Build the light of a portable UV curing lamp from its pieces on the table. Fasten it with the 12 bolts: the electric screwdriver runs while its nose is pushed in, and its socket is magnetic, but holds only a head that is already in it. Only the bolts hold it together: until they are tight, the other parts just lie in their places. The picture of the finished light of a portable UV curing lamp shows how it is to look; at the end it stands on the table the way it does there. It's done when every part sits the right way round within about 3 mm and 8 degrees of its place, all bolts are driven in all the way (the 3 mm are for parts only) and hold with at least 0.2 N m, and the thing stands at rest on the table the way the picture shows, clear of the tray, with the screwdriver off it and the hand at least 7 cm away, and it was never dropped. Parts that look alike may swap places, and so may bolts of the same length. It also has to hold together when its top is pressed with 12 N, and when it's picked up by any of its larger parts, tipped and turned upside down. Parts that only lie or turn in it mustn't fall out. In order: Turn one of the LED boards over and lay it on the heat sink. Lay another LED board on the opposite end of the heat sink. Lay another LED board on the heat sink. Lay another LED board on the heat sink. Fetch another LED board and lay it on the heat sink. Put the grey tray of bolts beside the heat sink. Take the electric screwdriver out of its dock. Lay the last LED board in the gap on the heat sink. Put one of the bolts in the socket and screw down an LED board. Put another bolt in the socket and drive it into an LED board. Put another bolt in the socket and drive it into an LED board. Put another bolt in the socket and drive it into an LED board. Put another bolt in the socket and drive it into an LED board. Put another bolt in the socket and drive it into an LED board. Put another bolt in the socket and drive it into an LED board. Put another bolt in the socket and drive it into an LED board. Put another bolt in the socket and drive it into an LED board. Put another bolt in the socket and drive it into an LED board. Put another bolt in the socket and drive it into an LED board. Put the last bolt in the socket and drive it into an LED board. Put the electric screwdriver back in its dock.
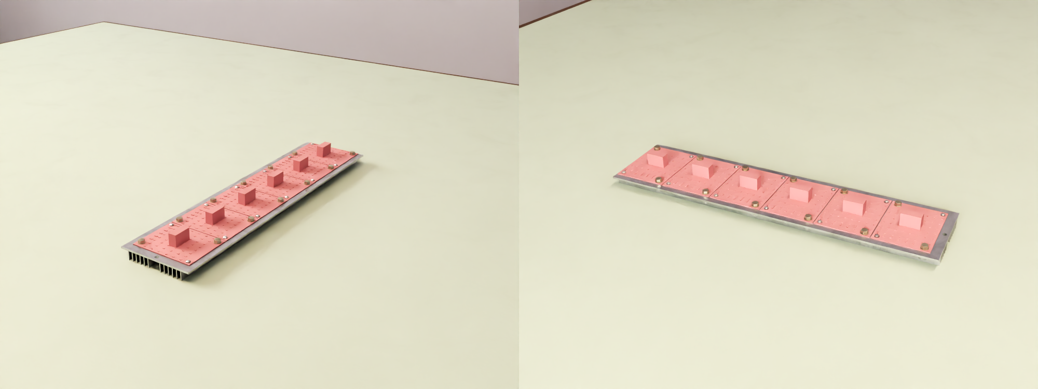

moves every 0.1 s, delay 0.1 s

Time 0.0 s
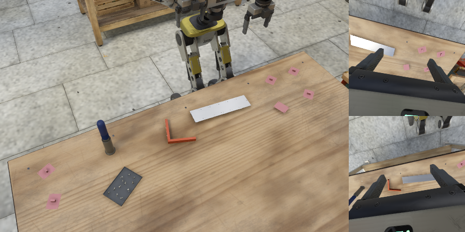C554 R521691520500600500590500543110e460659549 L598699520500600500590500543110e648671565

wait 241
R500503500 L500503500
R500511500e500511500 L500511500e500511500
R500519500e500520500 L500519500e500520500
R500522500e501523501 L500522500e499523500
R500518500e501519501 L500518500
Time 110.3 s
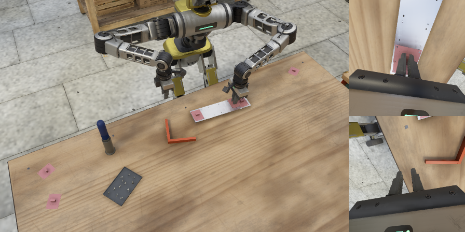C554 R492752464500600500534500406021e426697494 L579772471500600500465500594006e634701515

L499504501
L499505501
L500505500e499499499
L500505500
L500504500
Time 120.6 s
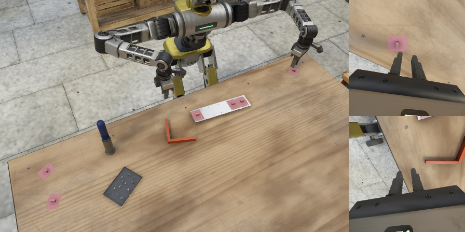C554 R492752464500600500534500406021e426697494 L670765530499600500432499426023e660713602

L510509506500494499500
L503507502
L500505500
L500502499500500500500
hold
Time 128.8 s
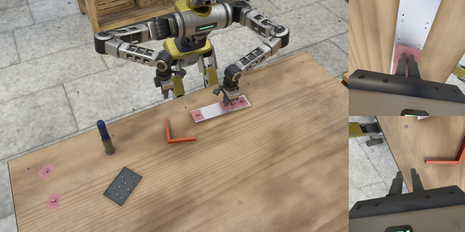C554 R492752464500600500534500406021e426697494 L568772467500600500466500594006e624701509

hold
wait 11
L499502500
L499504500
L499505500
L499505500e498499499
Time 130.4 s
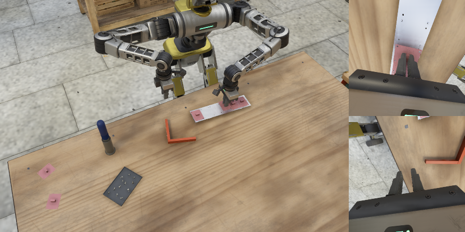C554 R492752464500600500534500406021e426697494 L568773467500600500466500594006e624702508

L500506500
L500505500
L500504500
L500503499
L500504500
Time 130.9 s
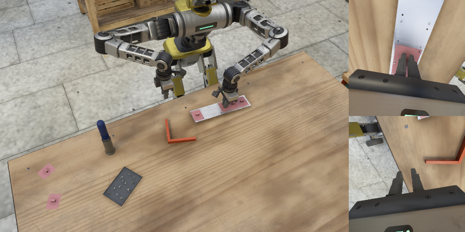C554 R492752464500600500534500406021e426697494 L567776467500600500466500594006e623702508

hold
L499502500
hold
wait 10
L500502500500500500515
hold
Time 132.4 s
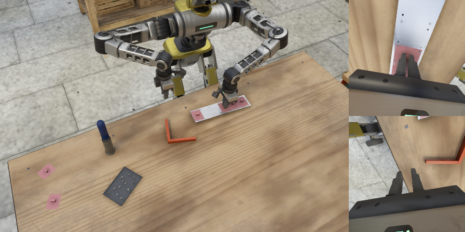C554 R492752465500600500534500406021e426697494 L567776466500600500466500594006e623702508

hold
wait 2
L500498500
L500495500
L500489500
L500485500
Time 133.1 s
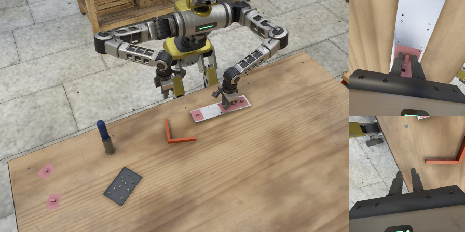C554 R492752464500600500534500406021e426697494 L567776466500600500466500594021e623702508

L501483500
L501483501
L500486501
L500491500
L500495500
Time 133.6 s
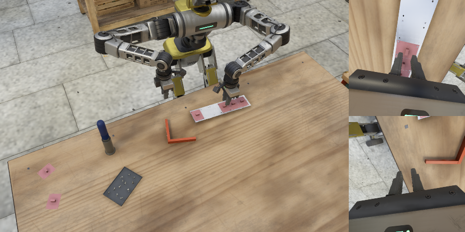C554 R492752464500600500534500406021e426697494 L568767467500600500466500594021e624698509

hold
hold
hold
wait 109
L502498501
L506494503
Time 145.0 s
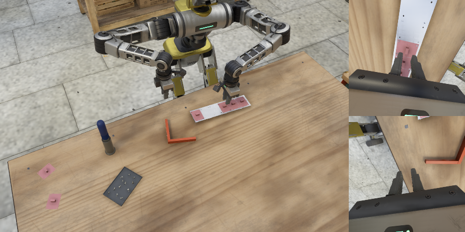C554 R492752464500600500534500406021e426697494 L568766467500600500466500594021e624697509

L512487506
L520479509
L527471511
L531467513
L533465515
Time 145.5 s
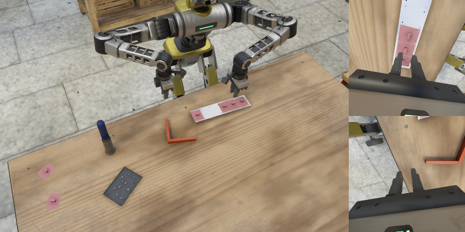C554 R492752464500600500534500406021e426697494 L578756471500600500466500594021e632693515

L534465516
L535465516
L534464516e520485530
L534464516
L534464516
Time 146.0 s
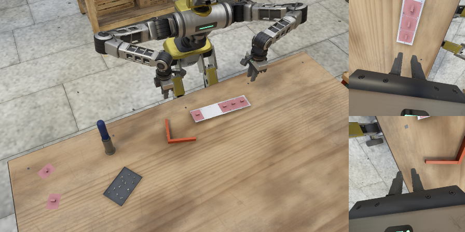C554 R492752464500600500534500406021e426697494 L596736479500600500466500594021e645685530

L535465516
L535464516
L533466514
L530470513
L524477510
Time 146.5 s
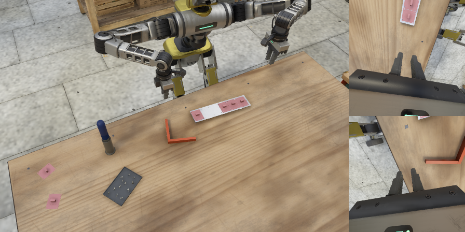C554 R492752464500600500534500406021e426697494 L615717487500600500466500594021e653682544

L516484506e501493511
L508491503
L503496501500500500500
hold
hold
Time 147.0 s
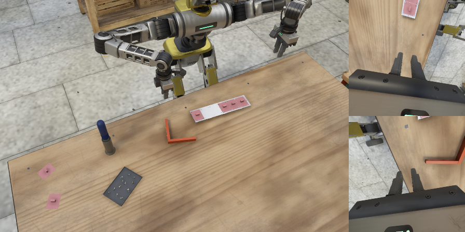C554 R492752464500600500534500406021e426697494 L621711490500600500466500594021e654679550

hold
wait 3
B500500498
R498500501500501500500 L498500498500501500500 B500500492
R494500502500502500500 L495500495500502500500 B500500485
R490500504500502500500 L492500492500503500500 B500500478
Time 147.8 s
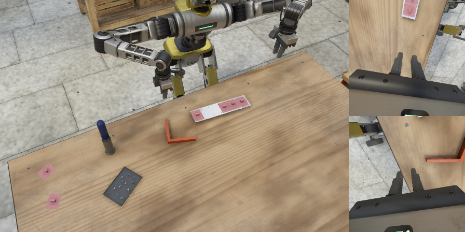C554 R490752465500600500532500405021e425697496 L619711488500600500468500595021e653679548

R489500505500503500500 L492500491500503500500 B500500471
R490500505500503500500 L491500491500503500500 B500500464
R489500506500503500500 L491500492500503500500 B500500458
R490500506500503500500 L490500492500503500500 B500500452
R491500506500503500500 L490500493500503500500e492495494 B500500446
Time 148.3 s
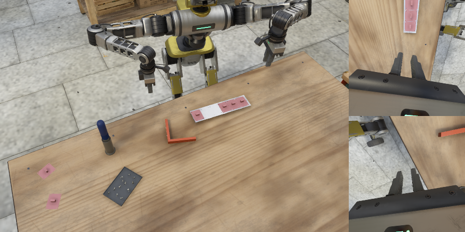C554 R471752475500600500514500401021e414702515 L603711474500600500486500599021e647678530

R491500506500503500500 L491500493500503500500 B500500440
R491500507500503500500 L491499494 B500500435
R493500506500502500500 L491500496500502500500 B500500431
R494500506500502500500 L492500497499502500500 B500500427
R495500506500502500500 L493500497499502500500 B500500424
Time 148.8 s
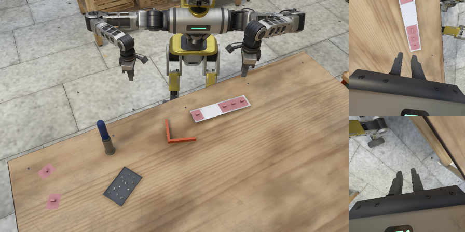C554 R448752497500600500485500401021e404708550 L573711458500600501515499599021e630677502

R496500505500502500500 L493500498500502500500 B500500421
R497500505 L494500499 B500500419
R498500504501501501500 L495500499500501500500 B500500417
R498500504 L496500500500501500500 B500500416
R499500503500501500500 L497500500500501500500 B500500415
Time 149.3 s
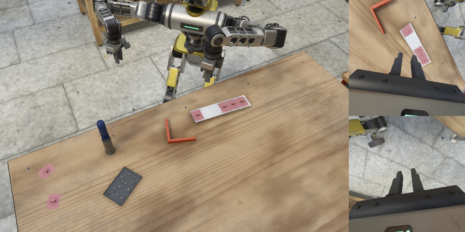C554 R430752529500600500454500411021e406711592 L535711451500600500546500589021e604676476

B500500415
B500500416
B500500418
R500500498 L502501499 B500500420
R500500497500499500500 L503500499 B500500422
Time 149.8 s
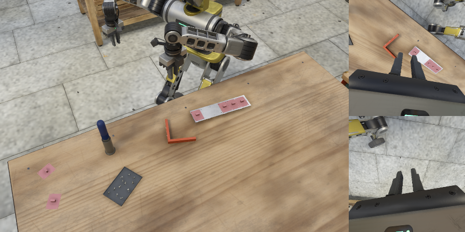C554 R423752564500600500428500431021e420712632 L498711457500600500572499569021e571676458

R500500496 L504500498500499500500 B500500425
R500500496501499500500 L505500498 B500500429
R500500494501498500500 L506500497500498500500 B500500433
R499500493500498500500 L507500497500498501500 B500500438
R499500492500498500500 L507500496500498501500 B500500443
